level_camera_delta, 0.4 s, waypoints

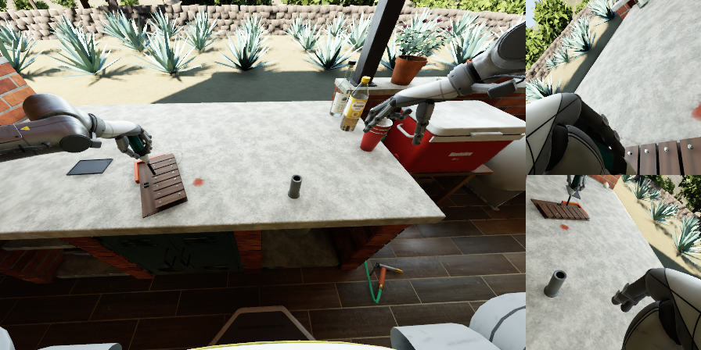R 357 271 420, 0 100 0, -79 0 61, 104, tips 9 -10 133, 26 112 135, 7 112 136, -11 43 71. L -431 392 491, -10 99 13, -50 7 -86, 23, tips 15 -31 134, 25 -67 135, 6 -74 136, -11 -64 131. Base. Camera 552, 0 72 69, 100 0 0

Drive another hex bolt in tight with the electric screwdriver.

R501500500500500500499t500500501i500500500m500500500r500501498 L501499500500500500486t505473490i498513496m500513496r500504499 B500500500
